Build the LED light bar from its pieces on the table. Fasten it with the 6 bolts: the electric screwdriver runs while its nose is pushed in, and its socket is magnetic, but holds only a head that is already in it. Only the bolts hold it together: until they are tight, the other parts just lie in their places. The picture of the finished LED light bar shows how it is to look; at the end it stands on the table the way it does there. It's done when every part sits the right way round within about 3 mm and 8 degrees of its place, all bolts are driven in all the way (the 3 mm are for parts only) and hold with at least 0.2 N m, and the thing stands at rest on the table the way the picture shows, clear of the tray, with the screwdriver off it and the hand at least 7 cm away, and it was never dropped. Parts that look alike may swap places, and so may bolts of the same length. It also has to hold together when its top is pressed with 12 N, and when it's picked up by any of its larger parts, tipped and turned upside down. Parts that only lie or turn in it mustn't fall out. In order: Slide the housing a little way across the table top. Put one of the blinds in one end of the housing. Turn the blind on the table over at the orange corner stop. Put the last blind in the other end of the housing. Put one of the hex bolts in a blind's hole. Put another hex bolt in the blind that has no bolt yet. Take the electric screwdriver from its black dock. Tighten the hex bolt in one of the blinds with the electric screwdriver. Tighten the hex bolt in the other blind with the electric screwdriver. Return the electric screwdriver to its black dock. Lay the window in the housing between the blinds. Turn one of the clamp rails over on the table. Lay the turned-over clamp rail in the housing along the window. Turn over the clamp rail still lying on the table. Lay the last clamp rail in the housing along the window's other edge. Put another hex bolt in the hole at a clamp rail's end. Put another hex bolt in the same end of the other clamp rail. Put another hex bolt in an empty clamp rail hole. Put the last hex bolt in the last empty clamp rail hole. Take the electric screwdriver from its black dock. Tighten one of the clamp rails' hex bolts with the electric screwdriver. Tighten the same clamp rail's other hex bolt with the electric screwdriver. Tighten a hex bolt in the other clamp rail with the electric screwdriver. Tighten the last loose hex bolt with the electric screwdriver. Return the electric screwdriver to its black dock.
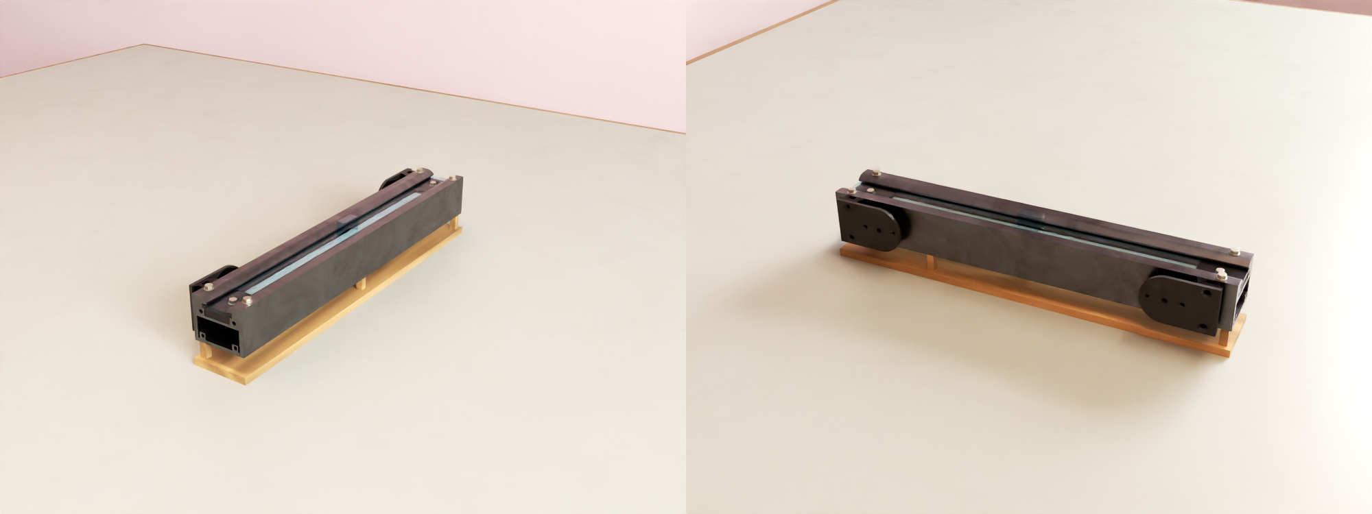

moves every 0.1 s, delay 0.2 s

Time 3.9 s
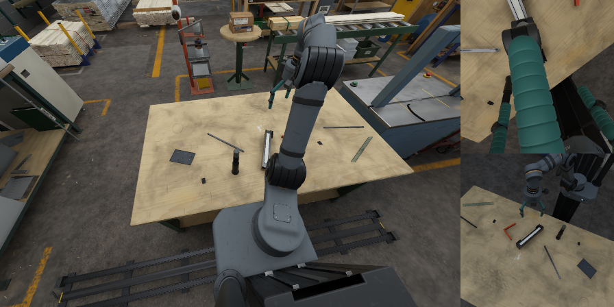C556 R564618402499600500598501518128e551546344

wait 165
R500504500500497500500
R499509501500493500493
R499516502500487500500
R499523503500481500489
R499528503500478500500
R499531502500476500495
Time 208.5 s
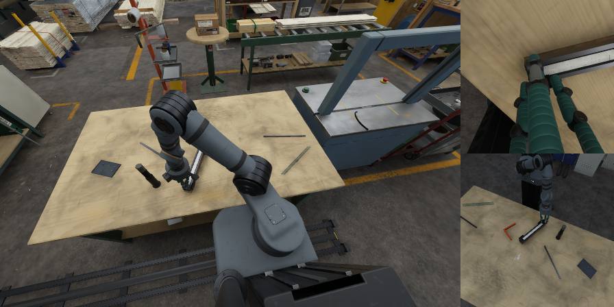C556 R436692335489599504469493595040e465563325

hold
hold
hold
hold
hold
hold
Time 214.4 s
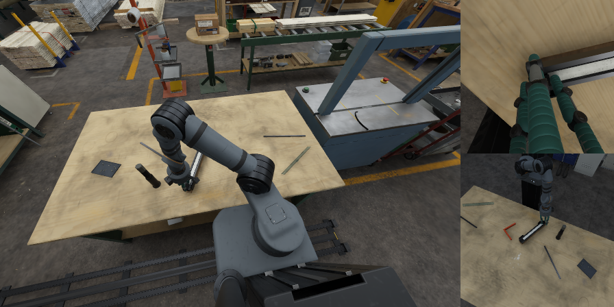C556 R435698334488599503468493594040e462569326

R499503501499500493500e481501499
R499503500499500493500
R499503500499500494500
R500502501500500495500
hold
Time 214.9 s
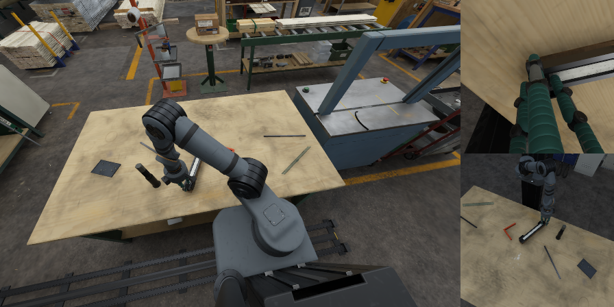C556 R436699335498600501467499594040e457570326

R500501500
hold
hold
hold
hold
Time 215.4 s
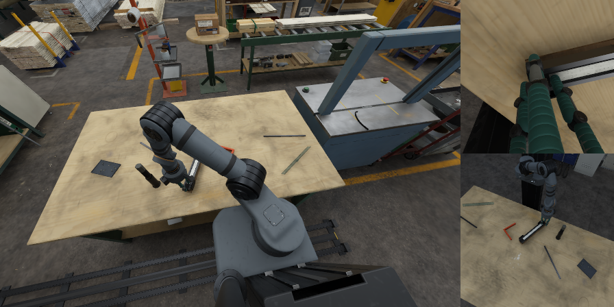C556 R435699335501600501467500594040e455571325

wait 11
R500500500500500500506
hold
hold
hold
hold
hold
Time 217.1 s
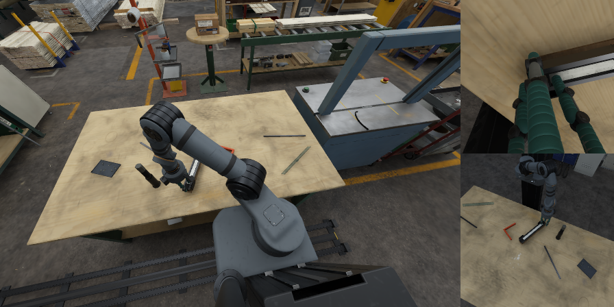C556 R435699335501600501467500594046e455571325

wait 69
R500495500
R500486500500500500504
R500478506500504500500
R500473514499508500514
R499479526499515500500
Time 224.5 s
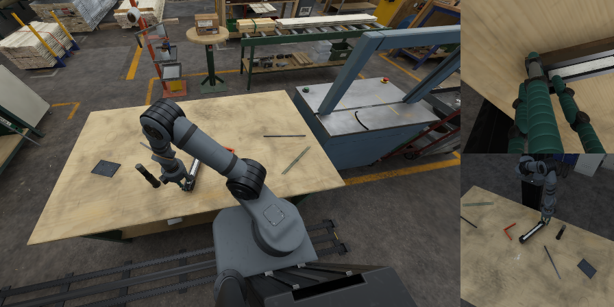C556 R435697335501600501467500594046e456569325

R497492537500521500513
R497501542500524500500
R497502542500524500514
R497501542500524500500
R498500541501524501514
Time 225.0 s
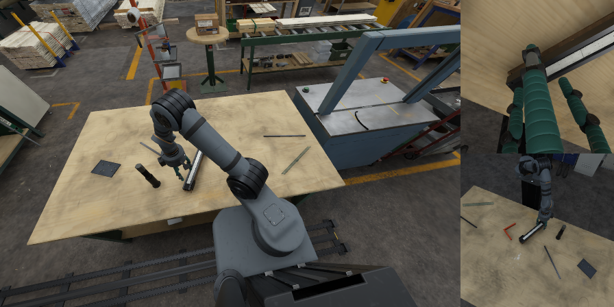C556 R434689352501600499502501600071e462566332

R498500540501524501500
R498500539501524500514
R498501540501525500500
R498501540501524501513
R498500539501523501500
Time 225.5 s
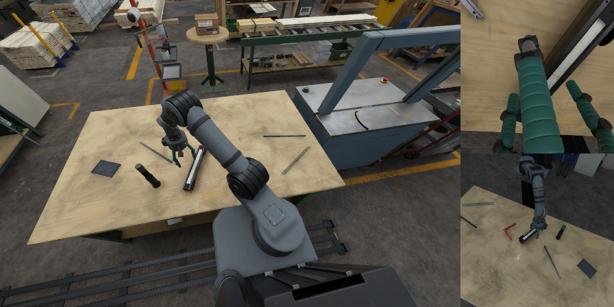C556 R433689374501600499546501589099e465575344

R498499535501520500505
R497499527501515500500
R498500518501510501500
R499500510501505501500
hold
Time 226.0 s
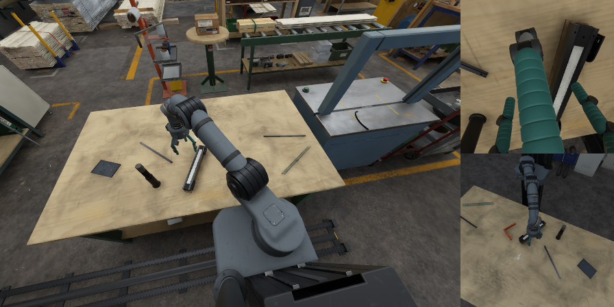C556 R431689392500600499575501566110e466587353

R500500501
hold
R500500500500500500500
hold
B500501500
B500505500
B500513500
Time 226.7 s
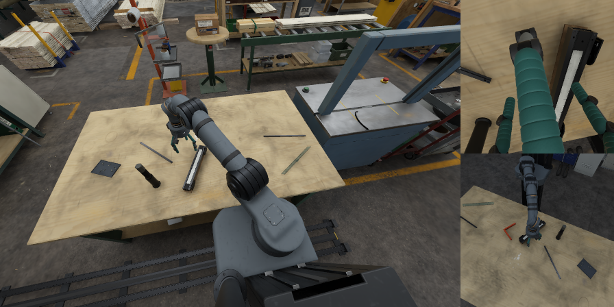C556 R431689393500600499577501563110e466589354

B500522500
B500530500
B500537500
R499500500 B500544500
B500549499
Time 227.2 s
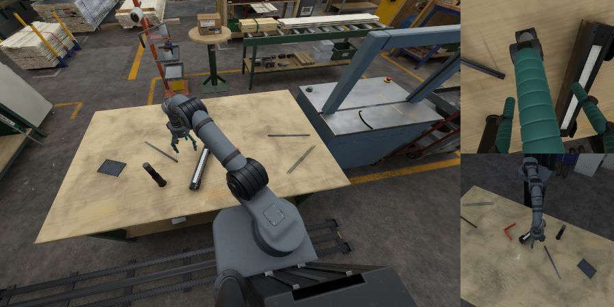C556 R431689393499600499577501563110e466589354

B500555499
B500560500
B500564500
B500567500
B500569499
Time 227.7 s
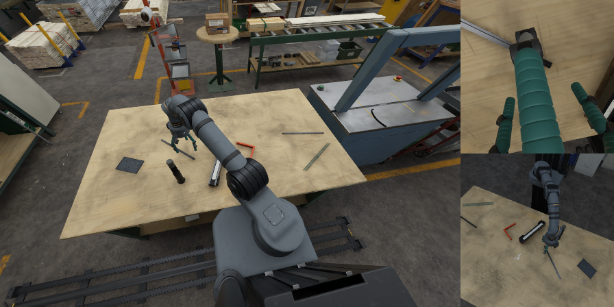C556 R431689393500600499577501563110e470589355

B500570499
B500570500
B500569500
B500567500
B499565499
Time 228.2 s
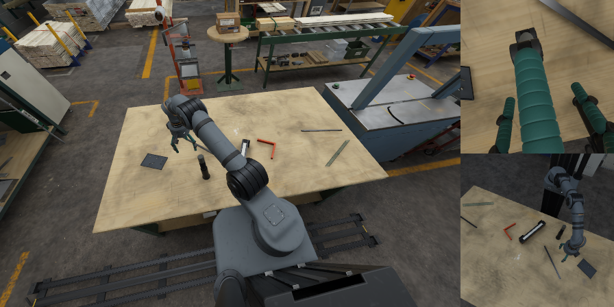C556 R431689394500600499577501563110e470589355

B499562499
B500557500
B500552500
B500546500
B500540500
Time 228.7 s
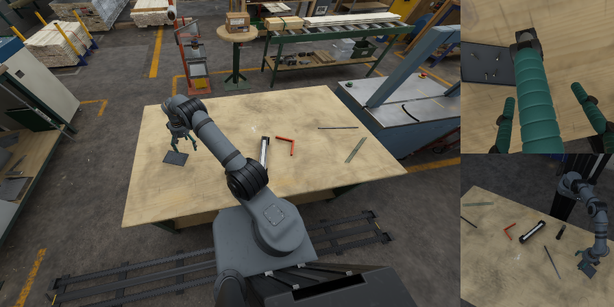C556 R432689394500600499577500563110e470589355

B500533500
B500526500
B500517500
B500508500
hold
